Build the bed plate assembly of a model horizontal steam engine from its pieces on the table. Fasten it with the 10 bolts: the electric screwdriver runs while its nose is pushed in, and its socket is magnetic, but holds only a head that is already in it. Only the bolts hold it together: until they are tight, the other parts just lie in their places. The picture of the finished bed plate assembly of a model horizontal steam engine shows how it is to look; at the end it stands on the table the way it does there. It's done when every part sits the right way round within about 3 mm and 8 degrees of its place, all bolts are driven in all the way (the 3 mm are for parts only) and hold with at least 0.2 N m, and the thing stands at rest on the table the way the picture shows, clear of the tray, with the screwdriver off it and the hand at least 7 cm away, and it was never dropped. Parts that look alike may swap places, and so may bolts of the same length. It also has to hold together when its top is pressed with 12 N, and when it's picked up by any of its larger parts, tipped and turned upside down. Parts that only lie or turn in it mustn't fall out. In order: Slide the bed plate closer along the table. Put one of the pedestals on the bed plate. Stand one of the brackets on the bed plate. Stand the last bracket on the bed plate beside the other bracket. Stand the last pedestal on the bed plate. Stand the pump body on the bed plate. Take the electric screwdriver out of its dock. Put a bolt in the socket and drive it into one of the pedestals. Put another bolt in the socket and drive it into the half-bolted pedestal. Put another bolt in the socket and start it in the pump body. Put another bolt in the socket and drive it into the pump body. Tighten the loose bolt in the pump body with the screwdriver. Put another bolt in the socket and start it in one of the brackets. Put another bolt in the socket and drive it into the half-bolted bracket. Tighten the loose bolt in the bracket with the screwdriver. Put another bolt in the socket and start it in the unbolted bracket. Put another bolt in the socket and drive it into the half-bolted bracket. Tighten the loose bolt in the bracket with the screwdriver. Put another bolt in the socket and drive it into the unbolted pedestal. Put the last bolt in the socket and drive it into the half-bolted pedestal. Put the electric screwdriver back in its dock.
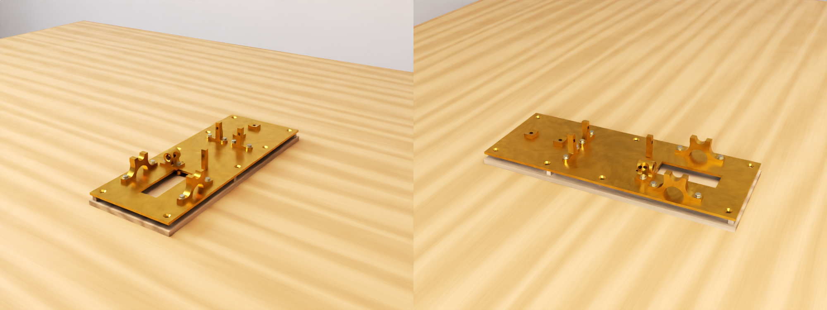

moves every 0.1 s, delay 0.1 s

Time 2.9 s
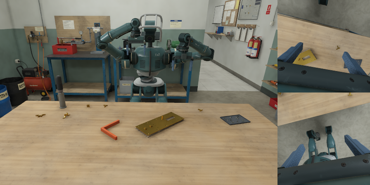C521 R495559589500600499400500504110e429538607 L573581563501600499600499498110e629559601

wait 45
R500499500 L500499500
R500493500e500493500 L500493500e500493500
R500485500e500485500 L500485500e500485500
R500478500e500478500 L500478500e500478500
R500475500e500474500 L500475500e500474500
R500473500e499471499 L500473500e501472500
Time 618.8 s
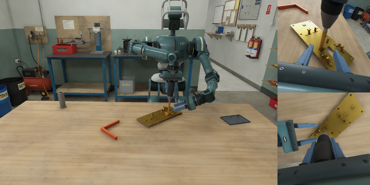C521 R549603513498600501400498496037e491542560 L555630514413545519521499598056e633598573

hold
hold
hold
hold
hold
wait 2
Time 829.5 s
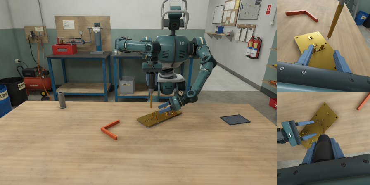C521 R519592512500600497400500496037e469539571 L530631510411545504504499600056e617566559

R501516500
R502514500
R502508501
R501502501
hold
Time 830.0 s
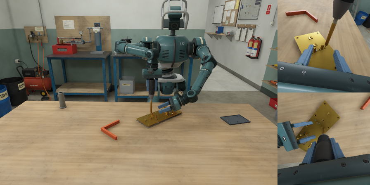C521 R520600512501600497400500496037e469542570 L530631510411545504504499600056e617566559

hold
hold
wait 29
R499499499
R498499498
R499501499
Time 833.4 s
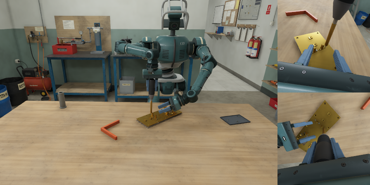C521 R519600511501600497400500496037e469542570 L531631510411545504504499600056e617566559

R500502500
R500502500
R500501501
R500501501
hold
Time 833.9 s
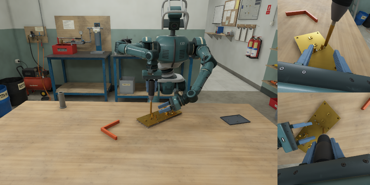C521 R519601511501600497400501496037e469543570 L531631510411545504504499600056e617566559

hold
R500498500
hold
hold
hold
hold
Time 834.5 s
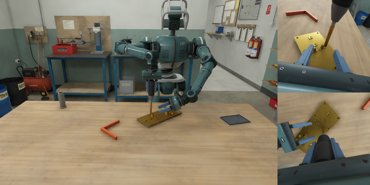C521 R519601511501600497400500496037e469543570 L531631510411545504504499600056e617566559

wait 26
R500499501
hold
R500500501
hold
R500501500
R500501500
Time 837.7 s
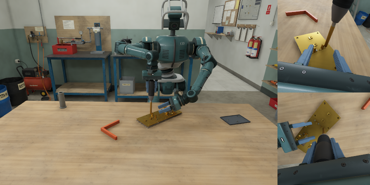C521 R519602512501600497400500496037e469543570 L531631510411545504504499600056e617566559

R500501500
hold
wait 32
R500500501
hold
R499500501
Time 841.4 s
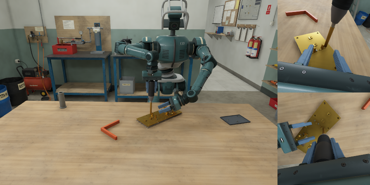C521 R519602512500600497400500496037e468543570 L531631510411545504504499600056e617566559

R499501500
R499501499
R500500498
hold
R502500499
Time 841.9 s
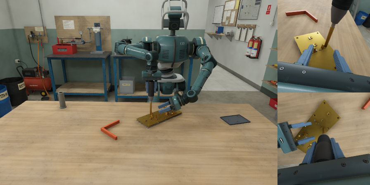C521 R519603511501600498400501496037e469543570 L531631510411545504504499600056e617566559

R502499500
R502499501
hold
R501499502
R500500501
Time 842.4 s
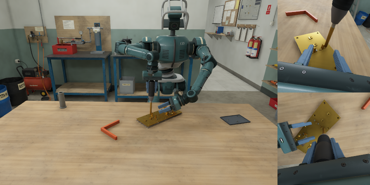C521 R520603512500600497400500496037e469543570 L530631510411545504504499600056e617566559

R500500500
R500500499
hold
hold
hold
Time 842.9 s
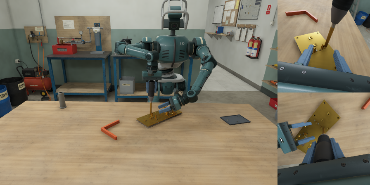C521 R519603512500600497400500496037e469543570 L531631510411545504504499600056e617566559

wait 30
R500502500
R501504500
R501506500
R501506500
R500506500
hold
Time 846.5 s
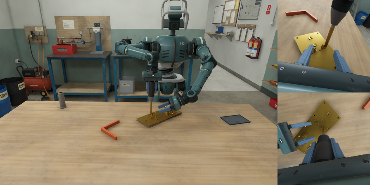C521 R520603512500600497400500496037e469544570 L531630510411545504504499600056e617566559

hold
hold
hold
hold
R501503500
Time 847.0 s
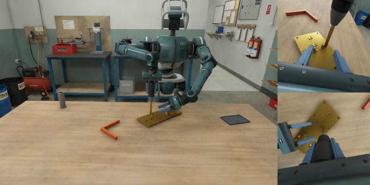C521 R519604512500600497400500496037e469544570 L531631510411545504504499600056e617566559

R501501500
R501499500
R500498500
R500499501
hold
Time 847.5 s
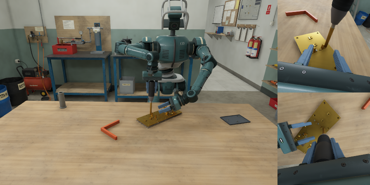C521 R519603512500600497400500496037e469543570 L531631510411545504504499600056e617566559

hold
hold
hold
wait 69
R500497500 L502499500500499499500
R500488500 L508498501500495497500
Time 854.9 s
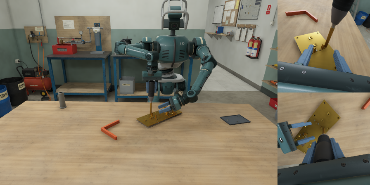C521 R519603512500600497400500496037e468543570 L531631510411545503503499600056e618565559

R500476500 L516497502501490494494
R500466500 L525496502502485491500
R500461500e503481502 L533497503503481489494
R501458500 L540497503504477487500
R505459502 L544496503505475485494
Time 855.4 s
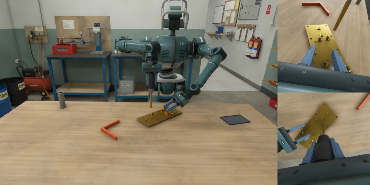C521 R519585512501600497400501496037e470536571 L546629511423560479472497596045e634548559

R518470505 L546496503506474485500
R531482509 L546496502508473485495
R542493511 L546497502510473486500e494460509
R547498512 L546498502511473487494e491465510
R549499512e528493490 L547500502512473489500e495474509
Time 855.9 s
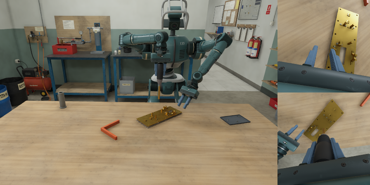C521 R537577517500600497400500496037e479531567 L571627512458582460428497569028e637527563

R549498513 L547500502513473490495e507487506
R548498514 L547499503514473491500e523501504
R545498513 L545498504515473493494e532512504
R539498510 L545499504516473495500e535520504
R533499508 L545500503517473496495e534525504
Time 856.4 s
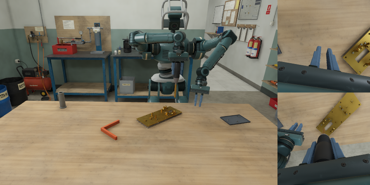C521 R562576523500600497400500496037e496528563 L597626515490595472403496523017e650528566

R524500505 L546502502517473498500e532528505
R514501503 L547504502516473499496e529528506
R506500501 L548503503516473501500
L548503504516473503500
L548504503515473504500
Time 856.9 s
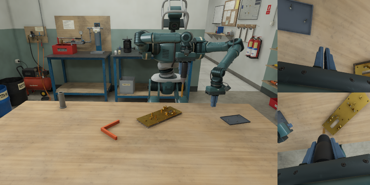C521 R570577525501600497400501496037e502528562 L623627516496600501404497471005e665540570

L547507503515473506500
L545509504514473508500
L544511505513474509500
L544511505512475510500
L542511504510476510500
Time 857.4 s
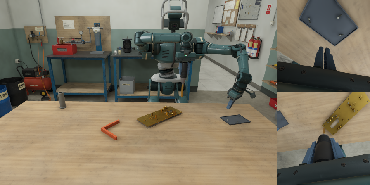C521 R570577525501600497400501496037e502528562 L645631518477596519428497431005e672548574

L535511502508479508500
L525511501506485506500
L513513500503492504500
L505513500
hold
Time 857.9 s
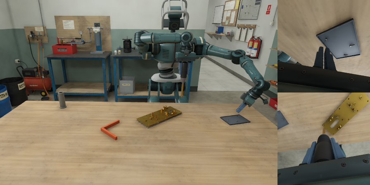C521 R569577525501600497400501496037e502528562 L659638519460589521451498413005e674560576

L500501500500500499500
L500500500
hold
hold
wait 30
L500502500
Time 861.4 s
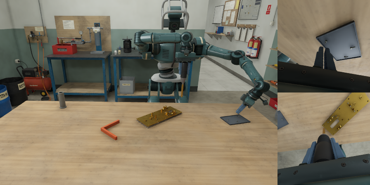C521 R569577525501600497400501496037e502528562 L659639519460589521451499413005e674560576

L499506499
L499509498
L499509498
L500508499
L500506500
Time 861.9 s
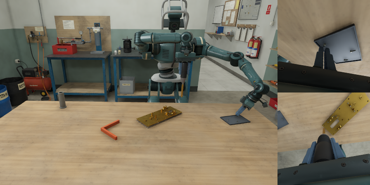C521 R569577525501600497400501496037e502528562 L659643518460589521451499413005e671563574

L500503499499500499500
L500501497498500496500
L502501496496500492500
L502501496494500489500
L503501497492500487500
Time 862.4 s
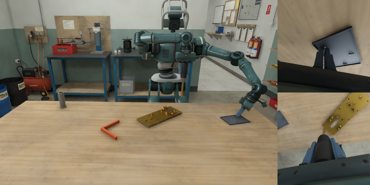C521 R569577525501600497400501496037e502528562 L659644517470594516451499413005e673560575

L502501498491500485500
L501502498491500485500e509488507
L500502498491500485500e507493506
L500501498493500488500
L500500499496500494497
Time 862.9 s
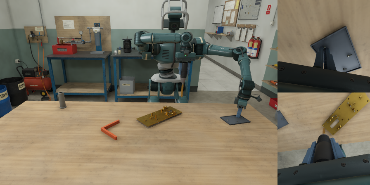C521 R570577525501600497400501496037e502528562 L660645516497600500451498413005e677553578

hold
hold
hold
hold
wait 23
L500493500
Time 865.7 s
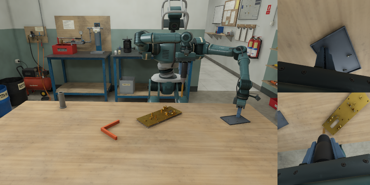C521 R570577525501600497400501496037e502528562 L660645516498600499451498413002e677553579

L499482500
L492475501498506498500e507490507
L484473502496514494500e508490508
Re500500500 L478472503493521492500
L475471503491525491500e503481506
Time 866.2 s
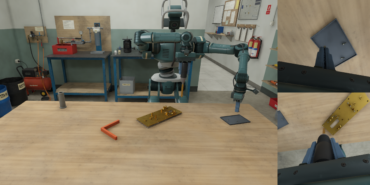C521 R569577525501600497400501496037e502527562 L654632516505600492435497424002e681548582

L472474503490527491500
L471476502489528492500
L471484504489528493500
L470489504488527495500e506500506
L469492504487527496500
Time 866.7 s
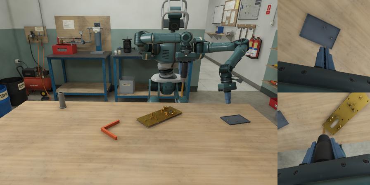C521 R570577525501600497400501496037e502528562 L638621518509594467405498469002e682541585

L470494503486527497500
L470494503486528499500
L470495504486528501500
L469497504486528502500
L469499504487528504500
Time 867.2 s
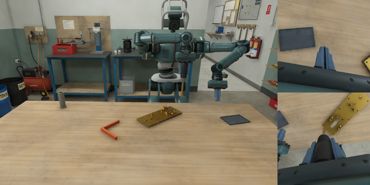C521 R570577525501600497400501496037e502528562 L621619520486581444403498522002e686544589

L470501504487527505500
L470502503487527507500e507518508
L470502503488528508500
L471502503489528509500
L471503503490528510500
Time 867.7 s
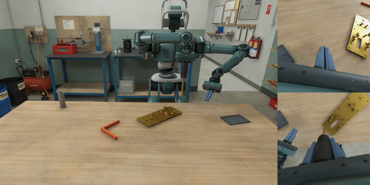C521 R570577525501600497400501496037e502527562 L605620521445563445428498569002e689551592

L470502503491528511500
L469501503492527512500
L470501503494527513500
L470500504495528513500
L470500505496528514500
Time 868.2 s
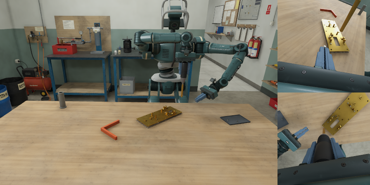C521 R570577525501600497400501496037e502527562 L588621523412540476473498596002e676549577

L471501505498527514500
L473501503499526513500
L473500503500522512500
L473500505500517509500
L478499505500510506500
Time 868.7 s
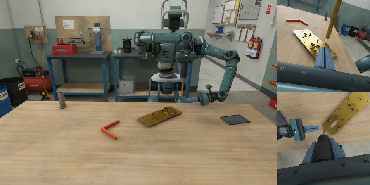C521 R569577525501600497400501496037e502527562 L573621525403519518518499598002e654561564

L483498504
L490498502
hold
hold
hold
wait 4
